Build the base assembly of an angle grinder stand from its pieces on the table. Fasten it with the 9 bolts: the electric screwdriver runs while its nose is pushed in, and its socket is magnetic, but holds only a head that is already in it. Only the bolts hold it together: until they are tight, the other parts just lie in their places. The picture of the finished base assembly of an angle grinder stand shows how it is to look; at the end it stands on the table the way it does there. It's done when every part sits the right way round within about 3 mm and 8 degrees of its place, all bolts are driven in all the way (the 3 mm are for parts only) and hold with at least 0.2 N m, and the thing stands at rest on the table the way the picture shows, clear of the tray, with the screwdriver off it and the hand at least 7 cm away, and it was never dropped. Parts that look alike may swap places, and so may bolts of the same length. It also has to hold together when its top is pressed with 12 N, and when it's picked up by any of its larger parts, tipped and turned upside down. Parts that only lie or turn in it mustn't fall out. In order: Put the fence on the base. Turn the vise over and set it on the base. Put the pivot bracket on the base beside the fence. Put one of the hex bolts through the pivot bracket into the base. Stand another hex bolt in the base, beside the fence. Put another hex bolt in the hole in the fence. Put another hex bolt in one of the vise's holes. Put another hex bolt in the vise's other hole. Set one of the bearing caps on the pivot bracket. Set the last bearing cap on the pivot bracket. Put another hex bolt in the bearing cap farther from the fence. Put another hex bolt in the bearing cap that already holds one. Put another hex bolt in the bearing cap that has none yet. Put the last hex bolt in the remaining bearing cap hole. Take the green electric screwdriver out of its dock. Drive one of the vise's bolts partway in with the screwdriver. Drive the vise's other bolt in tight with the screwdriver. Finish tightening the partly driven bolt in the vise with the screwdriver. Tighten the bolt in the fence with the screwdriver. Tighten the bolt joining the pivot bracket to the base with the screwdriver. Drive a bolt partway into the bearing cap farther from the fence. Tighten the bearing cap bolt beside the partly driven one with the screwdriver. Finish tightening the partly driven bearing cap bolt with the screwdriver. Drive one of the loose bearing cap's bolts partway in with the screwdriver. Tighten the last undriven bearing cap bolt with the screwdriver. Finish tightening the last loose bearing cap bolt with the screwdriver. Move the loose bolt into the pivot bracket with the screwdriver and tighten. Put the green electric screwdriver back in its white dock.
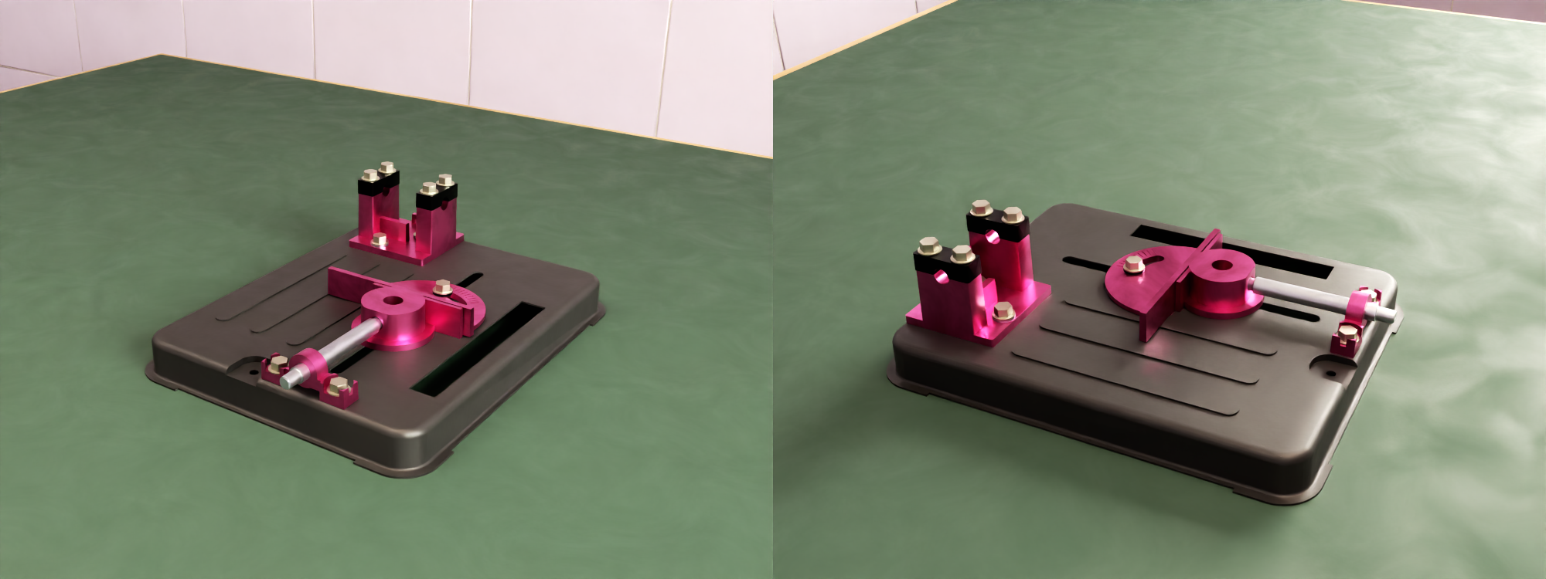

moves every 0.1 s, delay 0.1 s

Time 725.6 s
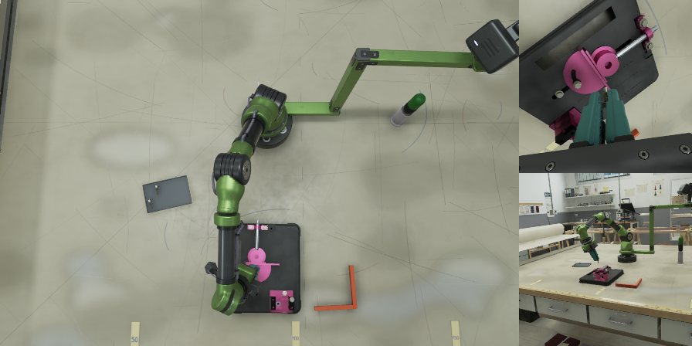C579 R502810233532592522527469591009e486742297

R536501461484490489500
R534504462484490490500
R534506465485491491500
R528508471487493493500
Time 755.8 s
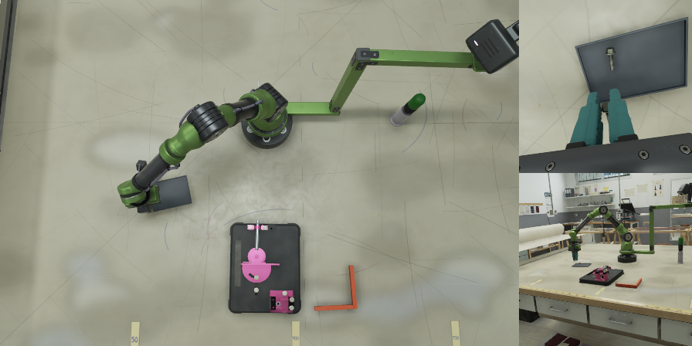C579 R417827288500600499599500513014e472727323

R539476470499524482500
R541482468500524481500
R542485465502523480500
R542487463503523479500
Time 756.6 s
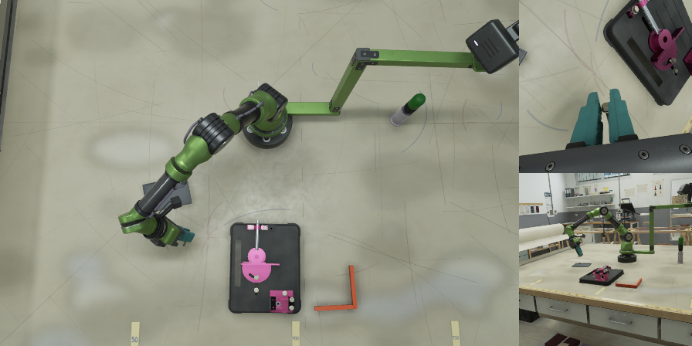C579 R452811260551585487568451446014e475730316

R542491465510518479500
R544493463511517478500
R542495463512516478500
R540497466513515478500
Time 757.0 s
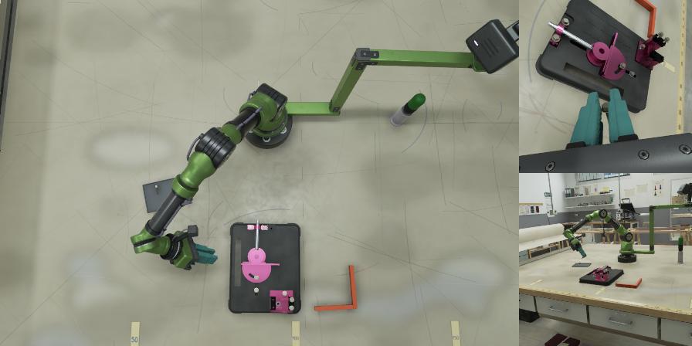C579 R471807244571567481532445423014e475735308

R541498467514514478500
R543498467515512478500
R543500466515511478500
R541503465516510478500
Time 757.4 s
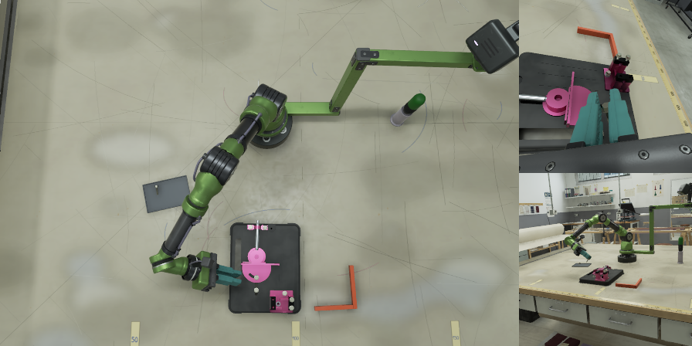C579 R492806227588542477494462408014e478746297

R538504467516508479500
R535504470515506480500
R529505476512505483500
R522508482509503487500
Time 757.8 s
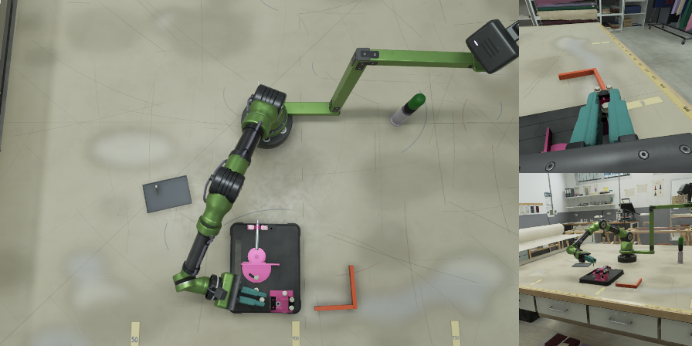C579 R508807213595519475476490403014e482759288

R512508488506502492500
R506507495503501496500
R502504499
hold
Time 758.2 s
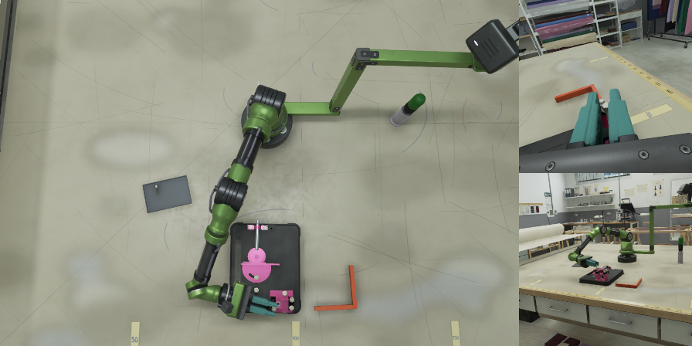C579 R513810209596510474474500404014e483764286

hold
hold
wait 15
R499501499
hold
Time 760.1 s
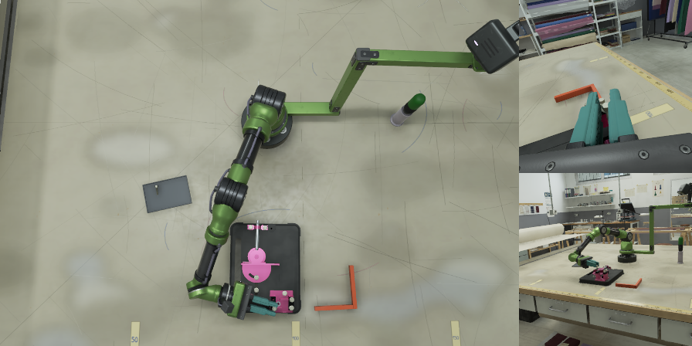C579 R513810209596511474473500404014e483764286

R499502500
R499503500
R499504499
R499504499
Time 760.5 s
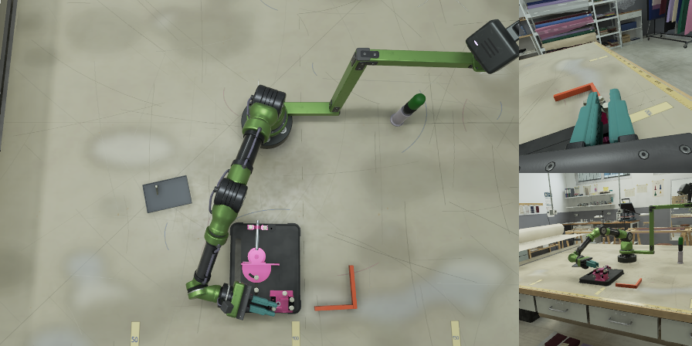C579 R513812209596511474473500404014e483765286

R499503500
R500503500
R500504500
R500505501
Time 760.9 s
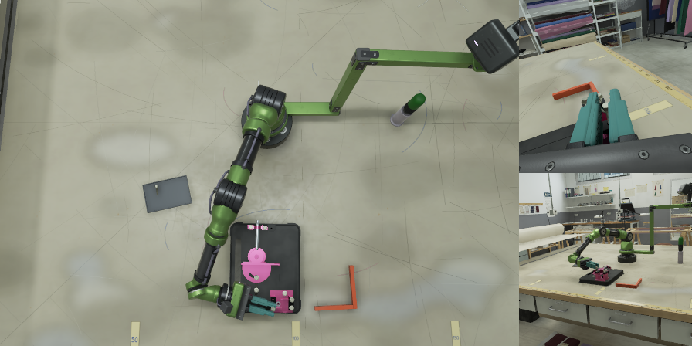C579 R512813209596510474473500404014e482766285

R500500500500500500500
hold
hold
hold
hold
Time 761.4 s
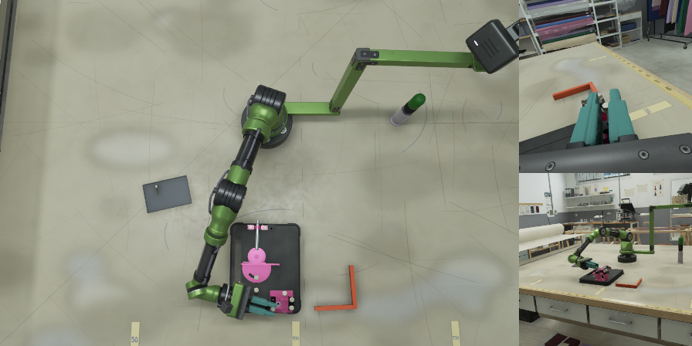C579 R512813209596510474473500404014e482766285

hold
hold
hold
hold
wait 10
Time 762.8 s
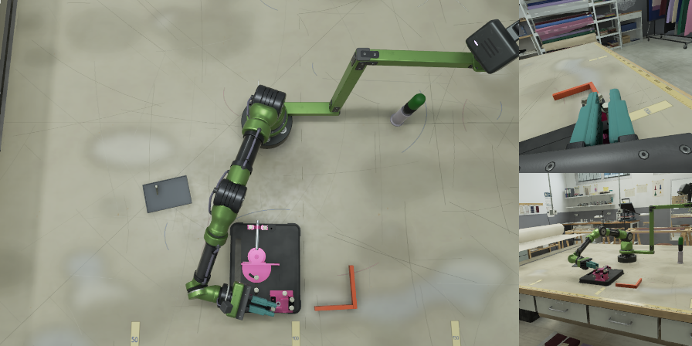C579 R512813209596510474473500404014e482766285

hold
hold
hold
R500500501
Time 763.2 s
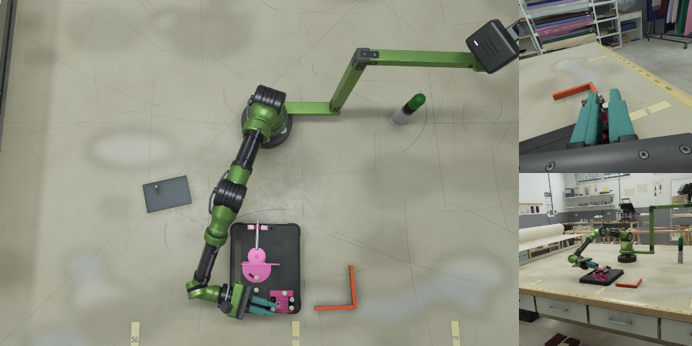C579 R512813209596510474473500404014e482766285

hold
R500501501500500501500
R500502500
R500503500
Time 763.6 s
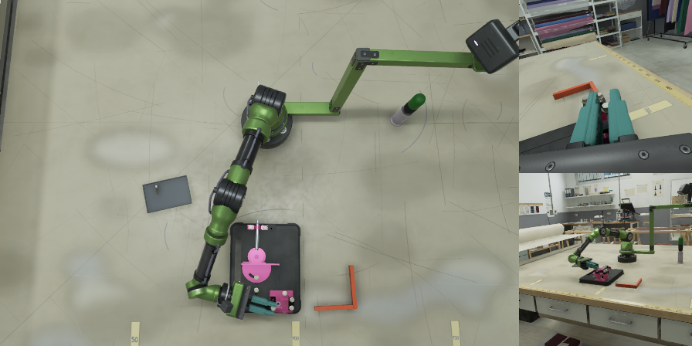C579 R512813209596511474473499404014e482766286

R500504500
R500504500
R500504500
R500503500
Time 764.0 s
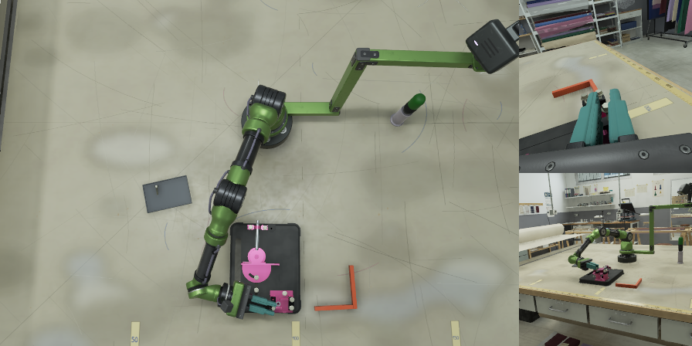C579 R512815209596511474474500404014e482767285

R500503500
R500503500
R500502500
R500501500
